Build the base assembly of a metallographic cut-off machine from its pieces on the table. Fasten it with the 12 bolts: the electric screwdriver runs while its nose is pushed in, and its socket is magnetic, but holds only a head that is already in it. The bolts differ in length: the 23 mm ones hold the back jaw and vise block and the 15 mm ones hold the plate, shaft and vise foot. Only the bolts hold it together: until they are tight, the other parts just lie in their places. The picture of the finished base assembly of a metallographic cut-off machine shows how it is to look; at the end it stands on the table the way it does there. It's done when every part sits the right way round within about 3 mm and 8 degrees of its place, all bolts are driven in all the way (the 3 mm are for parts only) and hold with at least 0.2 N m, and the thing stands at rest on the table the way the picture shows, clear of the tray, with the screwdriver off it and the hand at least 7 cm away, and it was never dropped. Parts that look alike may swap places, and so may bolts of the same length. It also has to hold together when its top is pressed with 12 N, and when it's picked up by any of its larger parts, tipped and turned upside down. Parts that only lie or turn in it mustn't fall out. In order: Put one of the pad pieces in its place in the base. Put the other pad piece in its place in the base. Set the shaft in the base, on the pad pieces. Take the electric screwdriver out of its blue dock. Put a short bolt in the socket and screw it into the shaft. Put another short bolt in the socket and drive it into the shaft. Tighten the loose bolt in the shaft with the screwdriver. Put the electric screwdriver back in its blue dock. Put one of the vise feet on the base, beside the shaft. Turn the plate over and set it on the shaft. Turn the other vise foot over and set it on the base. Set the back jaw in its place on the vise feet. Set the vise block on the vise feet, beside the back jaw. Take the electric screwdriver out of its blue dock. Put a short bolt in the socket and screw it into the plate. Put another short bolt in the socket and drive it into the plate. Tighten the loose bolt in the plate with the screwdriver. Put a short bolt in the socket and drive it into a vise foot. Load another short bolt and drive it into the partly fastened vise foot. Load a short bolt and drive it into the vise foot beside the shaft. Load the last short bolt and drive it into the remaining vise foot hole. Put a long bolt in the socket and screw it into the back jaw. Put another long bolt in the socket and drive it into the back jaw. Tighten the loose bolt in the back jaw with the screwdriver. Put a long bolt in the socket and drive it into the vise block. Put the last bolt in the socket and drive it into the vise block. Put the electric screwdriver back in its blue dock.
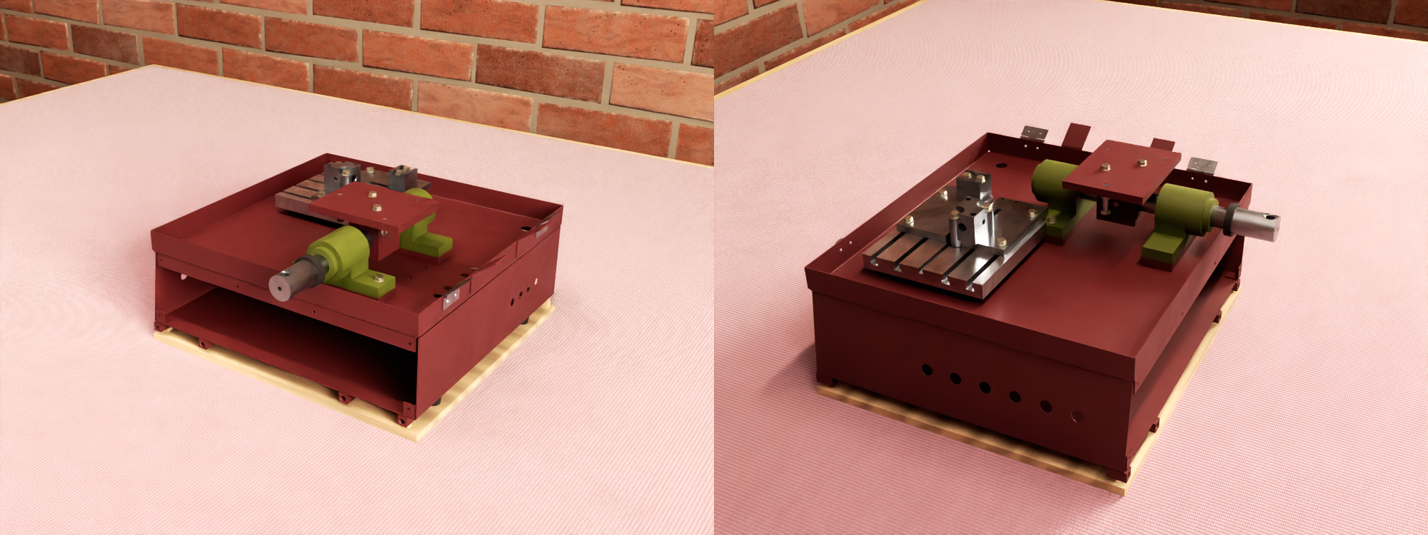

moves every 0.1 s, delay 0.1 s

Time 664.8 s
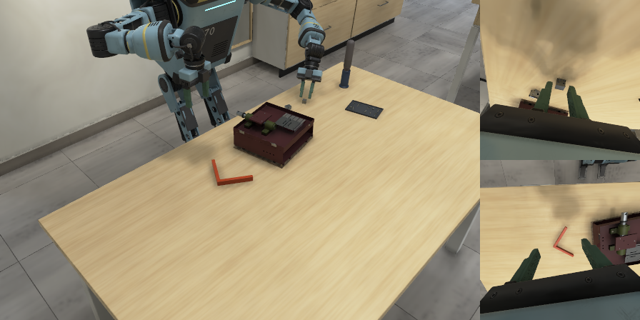C539 R461688562500600500557500582080e386640580 L573752678481582446595500467030e573681780

hold
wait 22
L500504498
L499507496
L498506496
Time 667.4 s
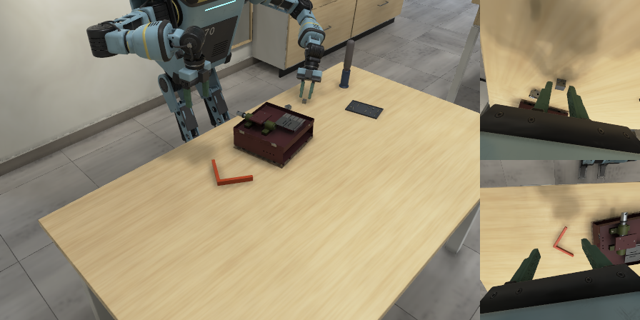C539 R461688562500600500557500582080e386640580 L573753678481582446595500467030e573682780

L500504497
L500503498
L499502498
hold
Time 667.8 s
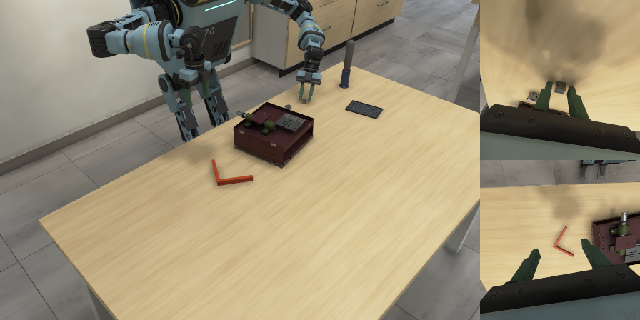C539 R461688562500600500557500582080e386640580 L573755676481582446595500467030e573683778

hold
L500500500500500500470
hold
hold
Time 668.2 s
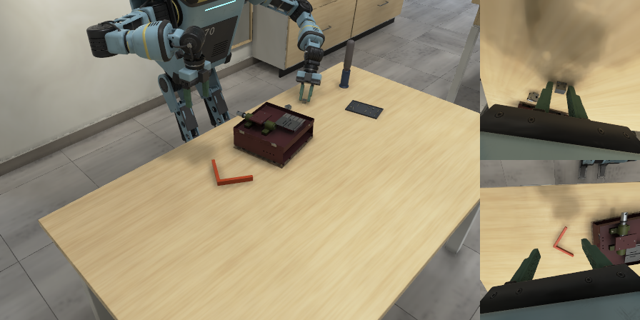C539 R461688562500600500557500582080e386640580 L573755676481582446595500467020e573684778

hold
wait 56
L500496500
L500487499500501499500
L498476495499505497500
